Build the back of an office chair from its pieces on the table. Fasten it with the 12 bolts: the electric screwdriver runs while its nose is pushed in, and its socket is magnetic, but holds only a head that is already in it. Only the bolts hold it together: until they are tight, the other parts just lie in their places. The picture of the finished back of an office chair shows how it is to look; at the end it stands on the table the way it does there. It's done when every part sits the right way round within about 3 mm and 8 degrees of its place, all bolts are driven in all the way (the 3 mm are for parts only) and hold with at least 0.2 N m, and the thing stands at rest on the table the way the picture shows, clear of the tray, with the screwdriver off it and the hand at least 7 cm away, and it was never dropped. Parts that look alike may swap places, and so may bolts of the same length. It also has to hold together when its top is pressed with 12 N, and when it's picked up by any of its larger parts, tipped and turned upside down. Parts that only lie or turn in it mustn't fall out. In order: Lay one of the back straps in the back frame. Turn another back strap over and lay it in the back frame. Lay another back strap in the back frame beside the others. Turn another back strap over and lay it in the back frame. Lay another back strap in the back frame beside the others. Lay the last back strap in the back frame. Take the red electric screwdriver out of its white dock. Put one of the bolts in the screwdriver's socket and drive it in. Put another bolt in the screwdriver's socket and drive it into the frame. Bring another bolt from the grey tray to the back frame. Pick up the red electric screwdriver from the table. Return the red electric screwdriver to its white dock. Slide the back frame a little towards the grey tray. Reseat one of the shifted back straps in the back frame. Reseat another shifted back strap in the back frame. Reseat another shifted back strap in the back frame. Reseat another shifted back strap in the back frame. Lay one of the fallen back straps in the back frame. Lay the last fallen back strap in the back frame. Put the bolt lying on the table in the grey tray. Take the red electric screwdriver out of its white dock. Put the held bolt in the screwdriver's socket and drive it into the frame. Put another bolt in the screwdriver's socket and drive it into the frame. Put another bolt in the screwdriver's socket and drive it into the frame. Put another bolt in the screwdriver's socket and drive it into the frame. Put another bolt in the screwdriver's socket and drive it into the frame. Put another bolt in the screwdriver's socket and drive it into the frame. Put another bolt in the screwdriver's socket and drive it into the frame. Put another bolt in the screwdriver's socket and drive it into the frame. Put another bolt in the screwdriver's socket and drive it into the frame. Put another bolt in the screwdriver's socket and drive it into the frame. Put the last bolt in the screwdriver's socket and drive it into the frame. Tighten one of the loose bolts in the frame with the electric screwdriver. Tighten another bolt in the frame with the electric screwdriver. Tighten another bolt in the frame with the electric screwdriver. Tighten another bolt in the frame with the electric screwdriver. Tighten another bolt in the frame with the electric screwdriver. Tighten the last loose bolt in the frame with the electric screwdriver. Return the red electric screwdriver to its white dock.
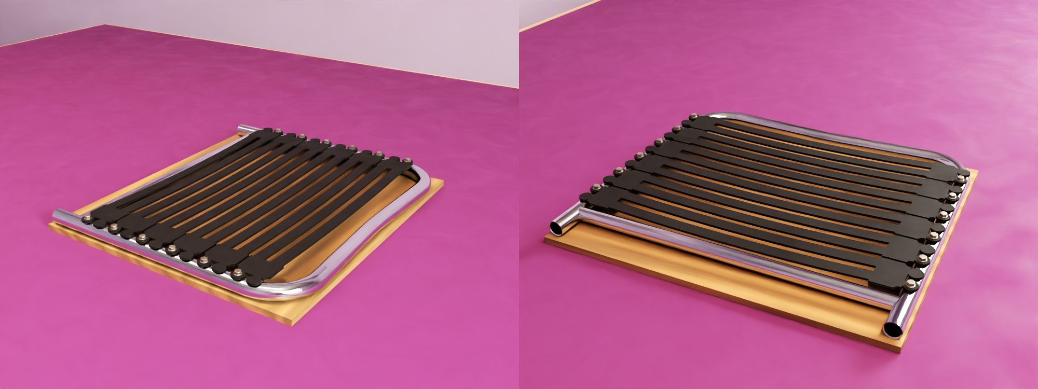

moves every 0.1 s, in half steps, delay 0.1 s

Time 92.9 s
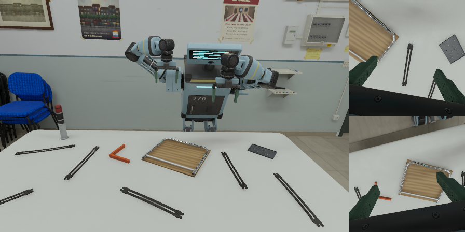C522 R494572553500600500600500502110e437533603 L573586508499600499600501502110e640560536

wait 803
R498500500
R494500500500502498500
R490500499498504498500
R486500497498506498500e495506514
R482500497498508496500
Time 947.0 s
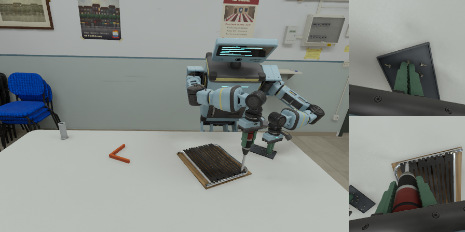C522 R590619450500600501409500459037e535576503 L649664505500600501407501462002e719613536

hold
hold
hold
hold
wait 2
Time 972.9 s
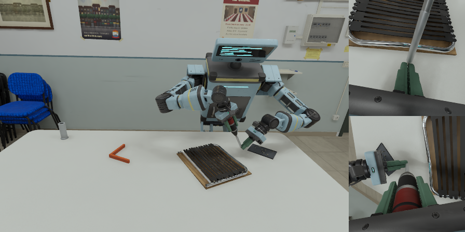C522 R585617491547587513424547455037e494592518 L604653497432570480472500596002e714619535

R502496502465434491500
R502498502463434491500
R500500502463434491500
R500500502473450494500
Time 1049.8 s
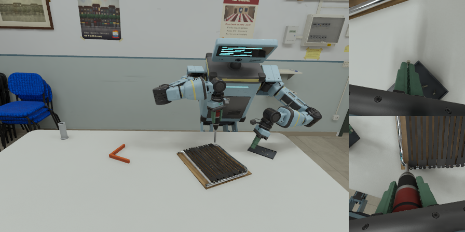C522 R569619514509600503419509442037e489582519 L620656505458590489501513599002e715619536

R537472433497448462500 L433486469510468545500
R535476435495448460500 L456490479509480531500
R531480441489452465500 L477490488506490520500
R530490449489460469500
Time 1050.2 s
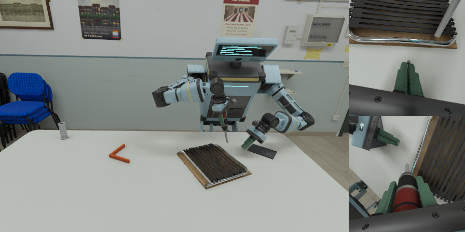C522 R576614500533594510452526417037e489586520 L605652498434572481474501597002e711627541

R529500464492472477500
R524508478493482485500
R517512491495490492500
R510510499
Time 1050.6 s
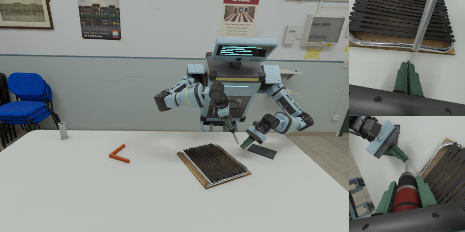C522 R583613491547587514477527406037e492591519 L604652498431570481473499596002e710628541

R504506502500500498500
hold
hold
hold
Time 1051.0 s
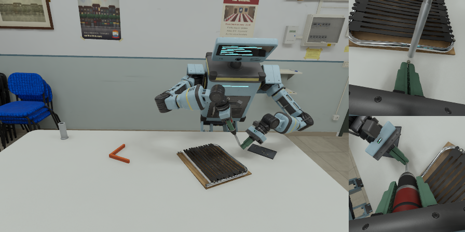C522 R584615491548586514479527406037e493593519 L604652498431570481473499596002e710628541

hold
hold
R500498500 L500498500
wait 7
R504500502
R508504503
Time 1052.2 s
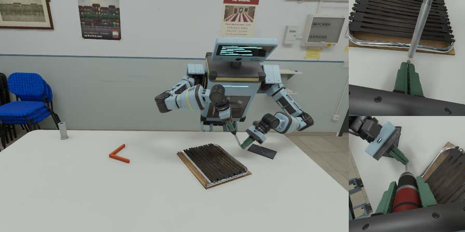C522 R584615491548586514479527406037e493593519 L604652498431570481473499596002e710628541

R506506504
R502504504
R500502502
R500502500504506502500
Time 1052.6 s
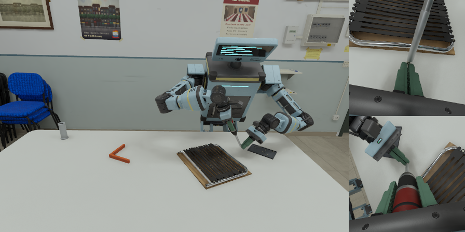C522 R586617492548586514479527406037e494593518 L604652498431570481473499596002e710628541

R502500500518532505500
R502500500535562509500e496490496
R502500500543576511500
R502500498545578510500
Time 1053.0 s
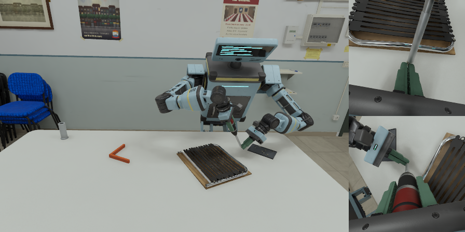C522 R586617492548586514456538419037e493592518 L605652498431570481473499596002e710628541

R500498498545578512500
R500500498545580512500
R500500498543580513500
R500500496543578513500 L500500500
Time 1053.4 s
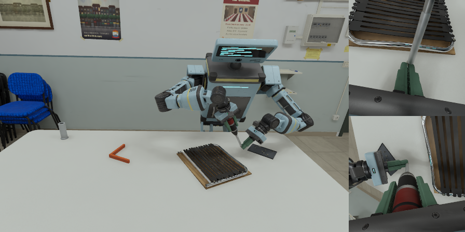C522 R585617491549586514418551475037e493591518 L605652498432570481473499596002e710629541

R498502498543578511500
R498502498539568509500e494488502
R500500498506512502500
R502498498473452492500
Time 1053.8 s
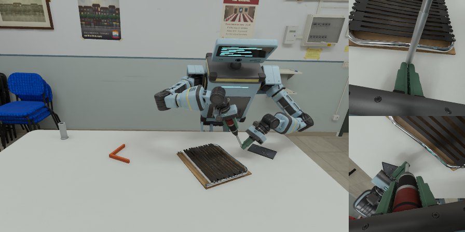C522 R584618491549586514417541539037e492589518 L605652498431570481473499596002e710629541

R502500500459426489500
R502498498455422490500
R500498500455422488500
R500498502457422487500 L500498502
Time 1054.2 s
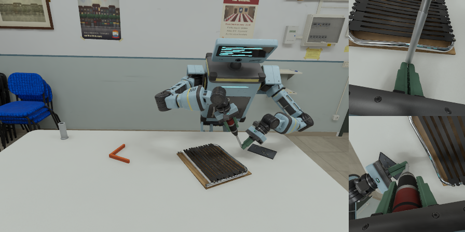C522 R585618490548586514415550486037e493590518 L605652498431570481473499596002e710629541

R498498504455422488500
R500498506455420488500 L500498500
R500498506455422490500e502502500
R502498506461432491500
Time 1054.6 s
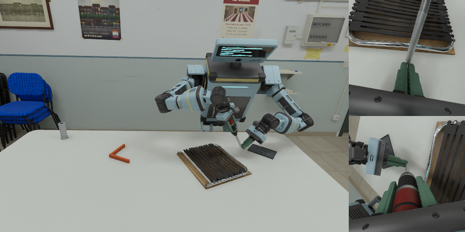C522 R585617491549586514447542426037e493593518 L605652498431570481473499596002e711629541

R502498502494488498500
R502500500529548506500
R502500498543574511500
R502500498545578510500
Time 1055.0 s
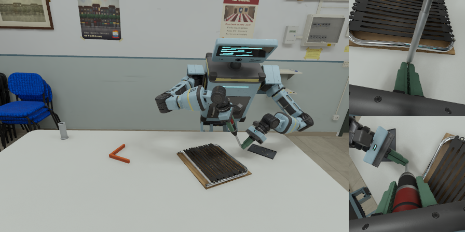C522 R586617491548586514456538419037e494593518 L605652498431570481473499596002e711629541

R500500498545578510500
R498500496543580513500
R498502498543580513500e494486500
R498502498543578511500
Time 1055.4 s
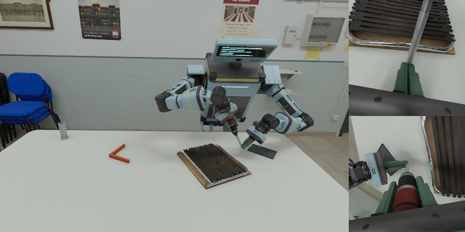C522 R585618491549586514418551475037e493591518 L605652498431570481473499596002e711629541

R498502500545578510500
R498500502541572511500
R500500502
R502500502500500500500
